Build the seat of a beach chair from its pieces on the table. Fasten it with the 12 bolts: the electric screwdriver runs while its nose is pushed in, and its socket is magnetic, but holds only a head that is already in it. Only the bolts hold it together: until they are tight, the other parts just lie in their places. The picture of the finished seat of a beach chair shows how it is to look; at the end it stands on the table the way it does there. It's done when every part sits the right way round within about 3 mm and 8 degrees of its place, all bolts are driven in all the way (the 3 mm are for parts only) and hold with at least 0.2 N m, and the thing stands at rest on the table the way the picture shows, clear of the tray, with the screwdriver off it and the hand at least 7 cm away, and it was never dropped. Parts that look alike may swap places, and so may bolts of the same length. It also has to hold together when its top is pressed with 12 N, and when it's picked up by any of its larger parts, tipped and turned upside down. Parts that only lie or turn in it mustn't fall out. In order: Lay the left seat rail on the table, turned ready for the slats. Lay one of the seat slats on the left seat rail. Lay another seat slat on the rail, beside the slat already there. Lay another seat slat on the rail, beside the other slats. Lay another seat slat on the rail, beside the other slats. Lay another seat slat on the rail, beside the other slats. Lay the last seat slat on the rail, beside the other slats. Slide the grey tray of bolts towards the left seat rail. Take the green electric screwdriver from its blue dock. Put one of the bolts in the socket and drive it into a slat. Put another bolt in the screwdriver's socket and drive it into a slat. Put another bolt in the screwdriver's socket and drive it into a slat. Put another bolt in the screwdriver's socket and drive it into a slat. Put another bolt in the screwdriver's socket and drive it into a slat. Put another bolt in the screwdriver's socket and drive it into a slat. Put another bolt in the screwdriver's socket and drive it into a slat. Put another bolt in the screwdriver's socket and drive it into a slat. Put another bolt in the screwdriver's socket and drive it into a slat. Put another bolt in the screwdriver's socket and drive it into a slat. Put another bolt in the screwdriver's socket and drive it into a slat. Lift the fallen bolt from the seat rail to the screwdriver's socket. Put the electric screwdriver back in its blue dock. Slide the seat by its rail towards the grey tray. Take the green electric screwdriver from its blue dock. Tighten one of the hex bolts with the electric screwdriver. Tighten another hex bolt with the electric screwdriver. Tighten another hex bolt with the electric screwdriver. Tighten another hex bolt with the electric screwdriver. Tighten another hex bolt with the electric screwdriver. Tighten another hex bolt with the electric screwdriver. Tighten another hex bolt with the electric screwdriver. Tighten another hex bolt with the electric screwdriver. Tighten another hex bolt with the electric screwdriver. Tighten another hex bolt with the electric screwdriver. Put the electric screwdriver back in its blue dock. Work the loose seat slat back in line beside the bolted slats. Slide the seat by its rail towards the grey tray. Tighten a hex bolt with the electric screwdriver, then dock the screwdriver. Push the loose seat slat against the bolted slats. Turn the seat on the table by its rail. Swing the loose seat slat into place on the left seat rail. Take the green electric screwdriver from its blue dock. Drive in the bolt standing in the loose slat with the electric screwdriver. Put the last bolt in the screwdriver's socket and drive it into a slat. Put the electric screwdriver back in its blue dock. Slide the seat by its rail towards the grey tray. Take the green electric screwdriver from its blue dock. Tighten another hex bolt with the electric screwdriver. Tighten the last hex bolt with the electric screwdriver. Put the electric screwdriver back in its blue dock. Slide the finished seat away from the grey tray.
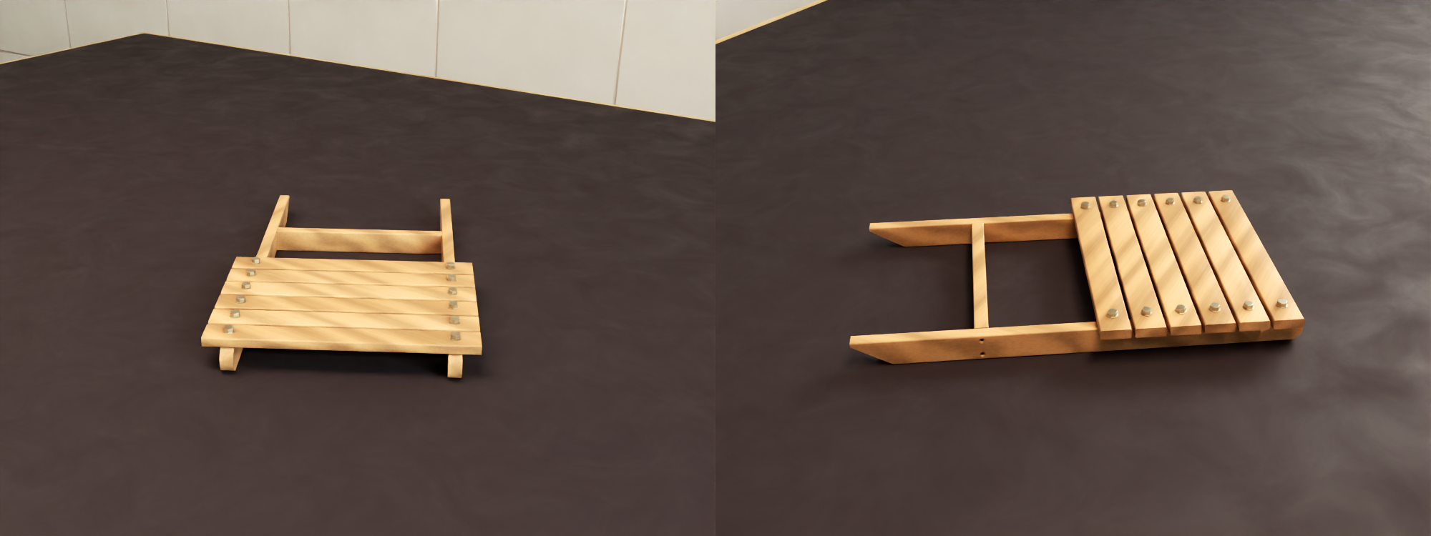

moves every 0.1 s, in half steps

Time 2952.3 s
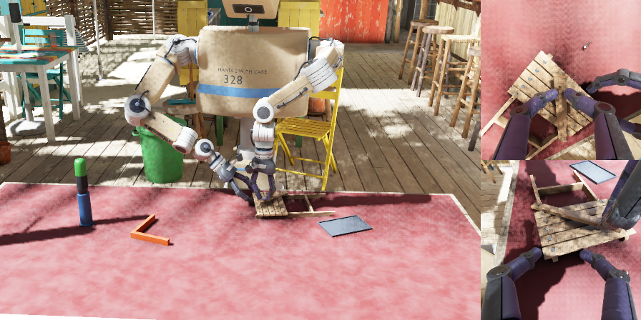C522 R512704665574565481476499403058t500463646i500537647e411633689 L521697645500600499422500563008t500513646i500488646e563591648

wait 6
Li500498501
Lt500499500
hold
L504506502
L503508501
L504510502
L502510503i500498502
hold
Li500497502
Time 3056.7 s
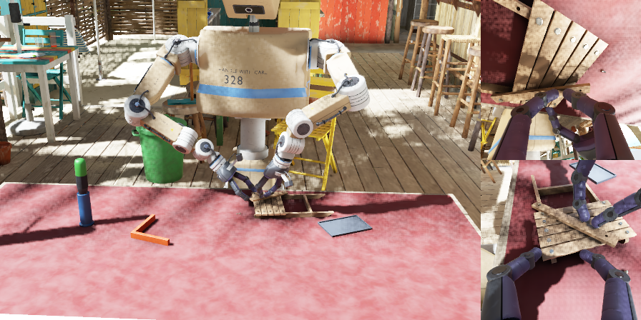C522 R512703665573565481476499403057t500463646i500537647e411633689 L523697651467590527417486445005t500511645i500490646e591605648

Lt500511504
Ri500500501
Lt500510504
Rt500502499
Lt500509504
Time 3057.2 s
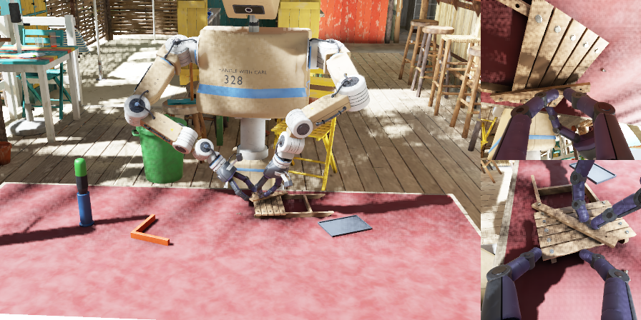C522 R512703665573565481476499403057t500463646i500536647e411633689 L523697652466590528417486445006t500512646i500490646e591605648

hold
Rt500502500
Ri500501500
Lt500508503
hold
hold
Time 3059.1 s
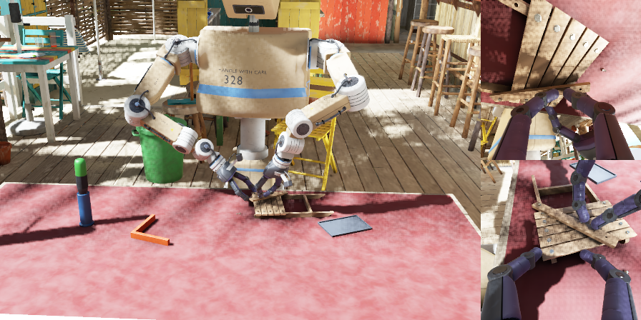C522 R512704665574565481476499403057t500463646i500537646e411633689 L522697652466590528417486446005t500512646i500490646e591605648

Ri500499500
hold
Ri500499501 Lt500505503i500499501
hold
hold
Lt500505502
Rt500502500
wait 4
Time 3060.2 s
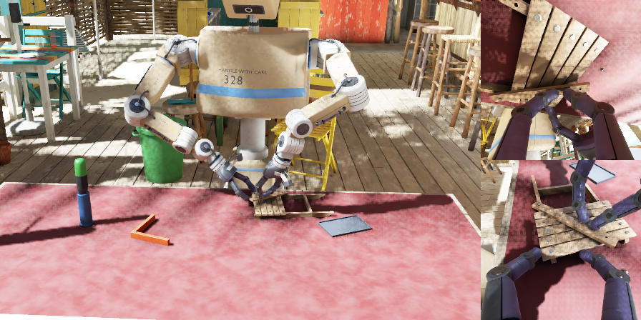C522 R512703665574565481476499403057t500463646i500537646e411633689 L522697652466590528417486446005t500511646i500490647e591605648

hold
Li500498501
hold
Ri500499501
Lt500504502
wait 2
Li500498500
hold
Lt500504501
hold
Rt500503500
Li500498501
Ri500500499
R503498501 Lt500504502
hold
Ri500499500 Li500498502
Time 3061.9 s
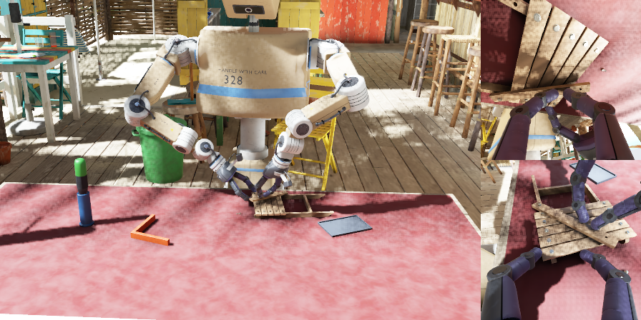C522 R512703665574565481476499403057t500463646i500537646e411633689 L522697652466590528417486446006t500511645i500489646e591605648

L499506505500502500500
Rt500502500 L498506508500504500500
hold
L496506509502504499500t500503502
L494506510502506499500
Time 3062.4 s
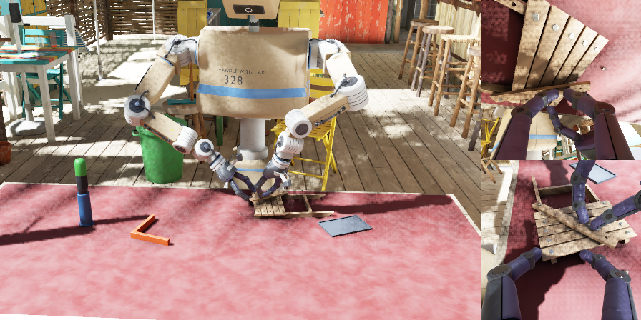C522 R512703665574565481476499403057t500463646i500537646e411633689 L522697652467590529416486448005t500511646i500490646e590605647

L493508511500506500500
L493508511500506500500
Ri500498501
hold
hold
hold
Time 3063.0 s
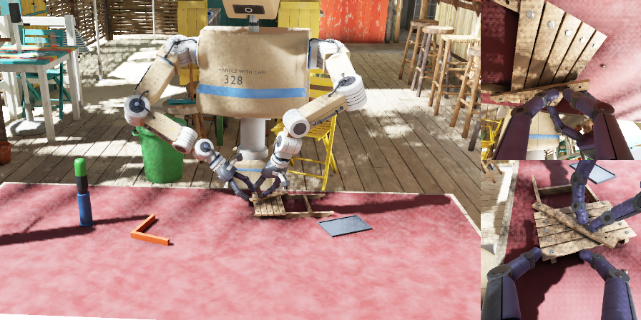C522 R512703665573565481476499403057t500463646i500536647e411633689 L521697652468590529414486450005t500511646i500489646e589605647

Li500497502
hold
Ri500499500
hold
Rt500503499
Lt500505502
hold
hold
hold
Ri500499500
hold
Li500496502
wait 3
Rt500502500
hold
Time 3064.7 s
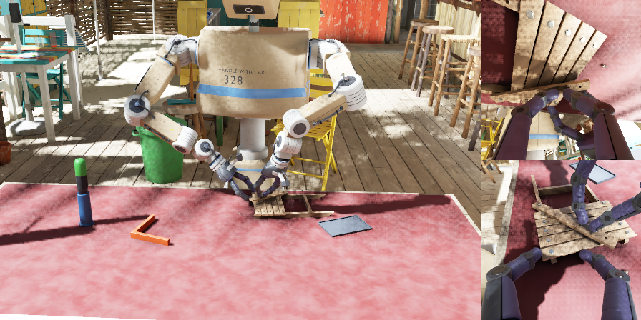C522 R512703665573565481476499403057t500463646i500537647e411633689 L521697652468590529414486450006t500512646i500490647e589605647

Lt500503502
hold
Lt500502501i500496502
hold
hold
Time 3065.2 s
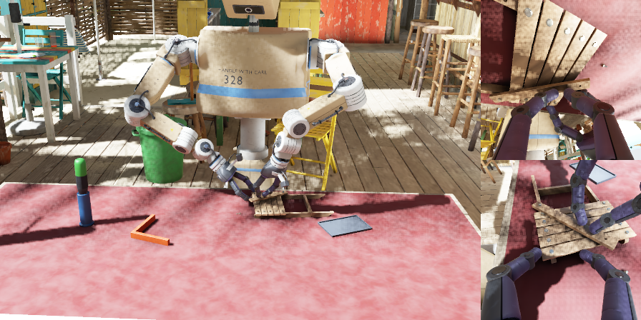C522 R512703665574565481476499403057t500463646i500537647e411633689 L521697652468590529414486450007t500512647i500489647e589605647

Lt500502501
hold
Lt500501500
hold
Li500496501
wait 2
Lt500500501
Rt500503501
Li500497502
hold
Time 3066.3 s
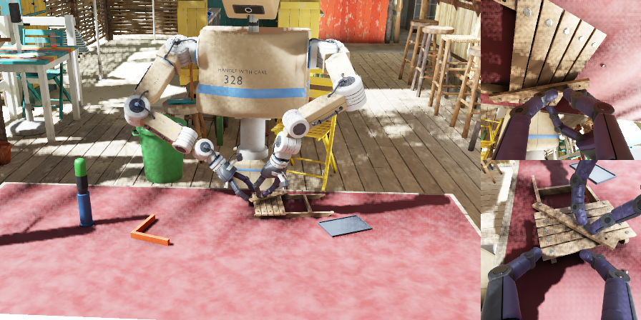C522 R512703665574565481476499403057t500463647i500537647e411633689 L521697652468590529414486450007t500511646i500488647e588605647

Rt500502500
Rt500502499
Ri500498499 Li500498502
hold
hold
Ri500498500 Lt500500499
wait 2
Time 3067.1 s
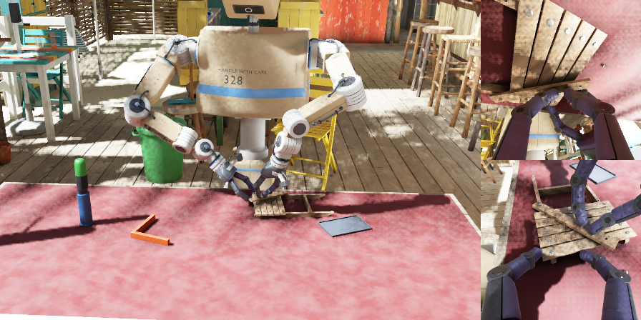C522 R512703665574565482476499403057t500463646i500537646e411633689 L521697653468590529414486450006t500512646i500489647e588605647

Lt500499500
hold
Li500496502
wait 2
Rt500502499i500498501
hold
Li500496502
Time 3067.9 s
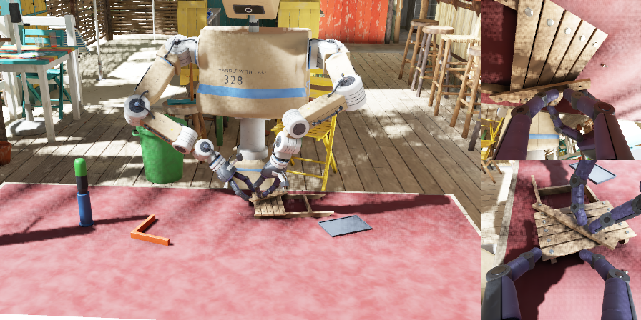C522 R512703665574565481476499403057t500463646i500536647e411633689 L521697653468590530414486450005t500511646i500489647e588605647

Lt500499501
hold
Rt500502500
hold
hold
hold
Ri500499500 Lt500501500
Rt500503500
hold
Lt500501500
hold
hold
hold
Li500497502
Rt500502501
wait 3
Rt500502499i500499499
Li500496502
hold
Ri500499500
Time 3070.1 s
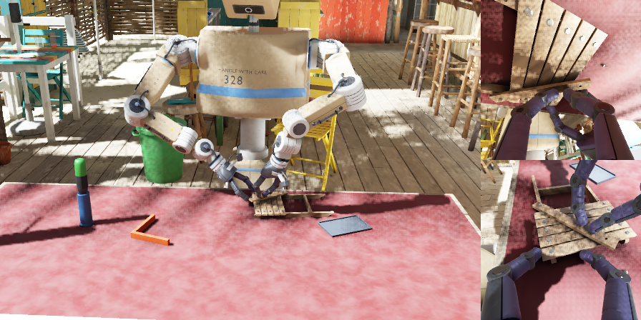C522 R512703665574565481476499403057t500463646i500537646e411633689 L521697653468590530414486450005t500511646i500489646e588605647

hold
hold
Lt500501501
hold
hold
Ri500499501
hold
hold
hold
Ri500499500
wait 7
Lt500502501
hold
hold
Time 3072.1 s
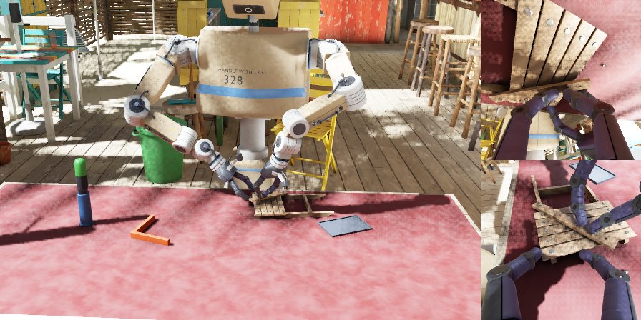C522 R512703665574565481476499403057t500463646i500536647e411633689 L521697653468590529414486450005t500511646i500489646e588605647

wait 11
Lt500503501
hold
Li500496503
hold
hold
Lt500502501
Li500494502
hold
hold
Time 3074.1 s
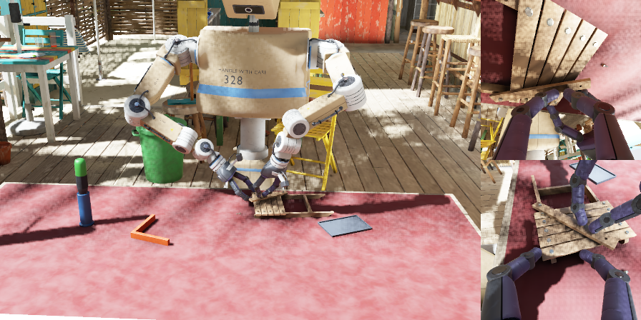C522 R512703665574565481476499403057t500463645i500536647e411633689 L521697653468590530414486450005t500511646i500489646e588605647

hold
Lt500502501
hold
hold
hold
Rt500502499 Li500494503
hold
hold
hold
Rt500502500
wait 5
Rt500503501
Li500493503
hold
hold
hold
Rt500502499i500499500
Lt500502502
hold
hold
Lt500502501
hold
hold
Lt500503501
hold
hold
hold
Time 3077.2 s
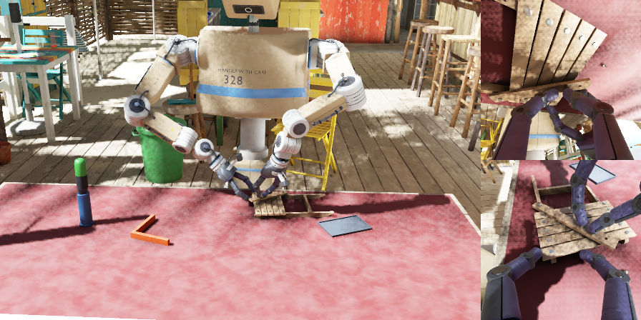C522 R512703665574565481476499403057t500463646i500537647e411633689 L521697653468590529414486450005t500511646i500489647e588605647

hold
Li500494502
hold
Rt500502500 Lt500503500
hold
hold
Lt500503501
hold
Li500493503
hold
Lt500502502
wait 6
L503506505502498499500
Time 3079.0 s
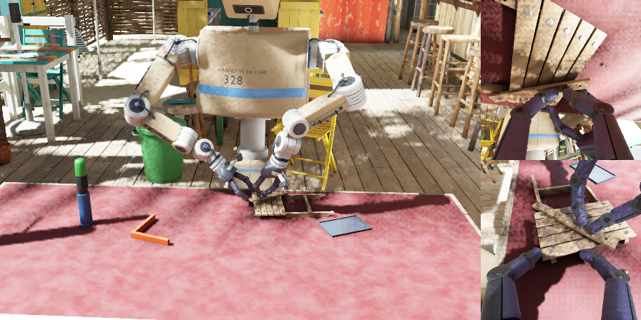C522 R512703665574565481476499403057t500463646i500537647e411633689 L521697653468590529414486450005t500511646i500489646e588605647

L505504504
L505504504500496500500i500494503
L505502501
L505500501500498500500
L503500501
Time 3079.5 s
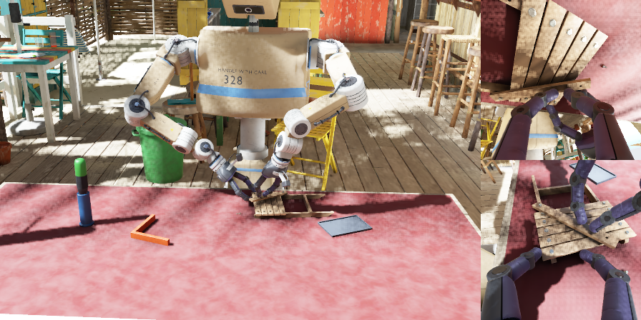C522 R512703665574565481476499403057t500463646i500537647e411633689 L522696652467590529416486448007t500512647i500489647e590605647

L501498502500498500500t500501500
L502496503
L502492503t500499499i500496501
L502488503
L502486503i500500499
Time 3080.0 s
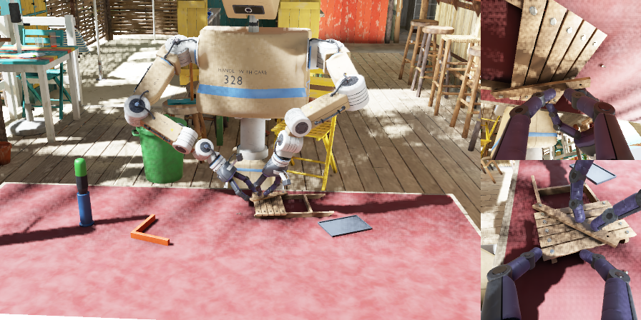C522 R512703665574565481476499403057t500464646i500537647e411633689 L522695652467590529416486447011t500512646i500484649e591605647

L502484503t500499500i500504499
Rt500501499 L501484502i500505498
L501486502
hold
hold
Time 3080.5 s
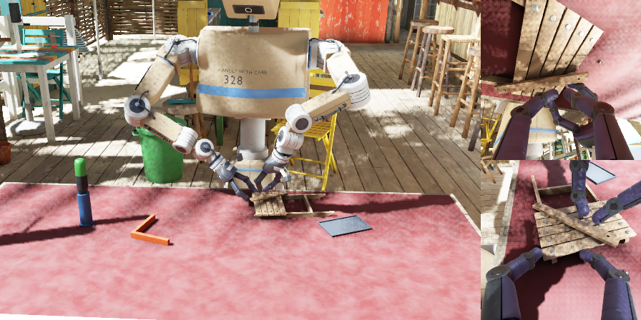C522 R512703665574565481476499403056t500464645i500537647e411633689 L522692653467590529416486447006t500511646i500489647e592603647

hold
Rt500500501
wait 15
Rt500500499
hold
hold
hold
Rt500500501
hold
hold
hold
hold
hold
hold
hold
hold
hold
hold
hold
hold
hold
Ri500500499
hold
hold
Ri500500501
hold
hold
hold
hold
hold
hold
hold
hold
hold
Ri500501500
hold
Ri500501499
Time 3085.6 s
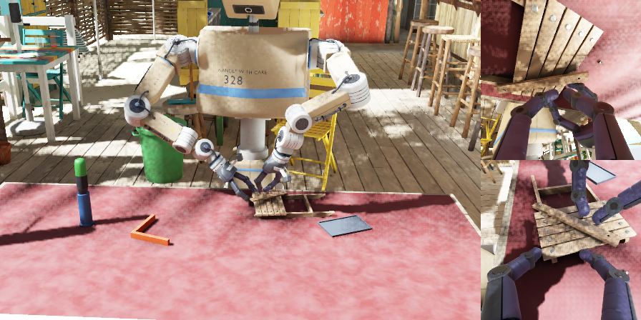C522 R512703665574565481476499403058t500463646i500537646e411633689 L522693653467590529416486447006t500511646i500489647e592603647

hold
hold
hold
Ri500499501
hold
hold
hold
hold
hold
hold
hold
hold
Ri500500499
hold
hold
hold
hold
Ri500500501
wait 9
Ri500499499
hold
hold
hold
Ri500501501
hold
hold
hold
hold
hold
hold
hold
hold
Ri500499499 L501496502499502498500t500503500i500497500
L499490503493508500500
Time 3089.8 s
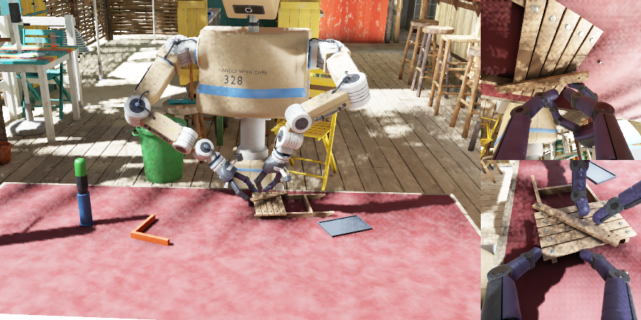C522 R512703665574565481476499403057t500463646i500536647e411633689 L522692652468590529415486448008t500513646i500488647e591603647

L498484501487520501500t500506500i500494500
L498484501477536504500
L497486499470550504500t500506500i500494500
Ri500501501 L493490500464560502500
L492494498462566499500t500506500i500494500
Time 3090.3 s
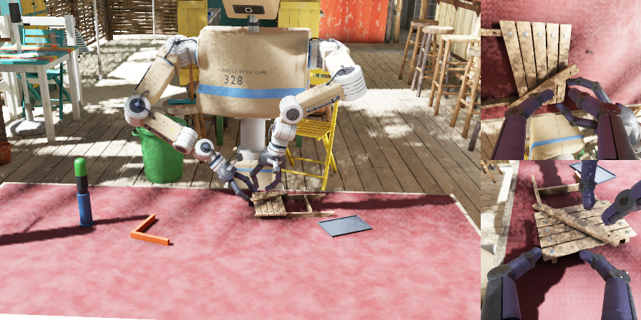C522 R512703665574565481476499403057t500463646i500536646e411633689 L521690652475595517403476491023t500520646i500481647e587597646

L492498498463568496500
L492500498465568495500t500506500i500494500
L492502498465570492500
L494504497469568490500
L495506499472564488500e442478508
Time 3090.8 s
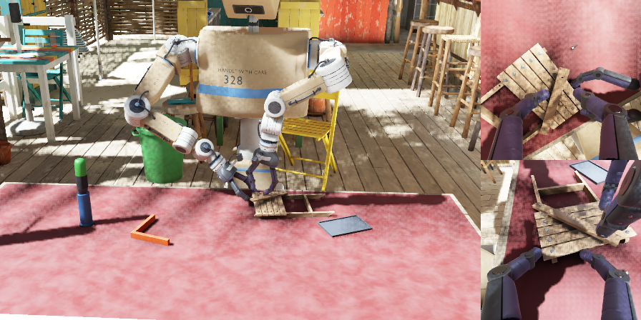C522 R512703665574565481476499403058t500463646i500537647e411633689 L519691650486599500417489555036t500527646i500475647e574590646

Re502498499 L496508500477554488500i500499500
L497508502483540491500
L500510504490522494500
L501502502
hold
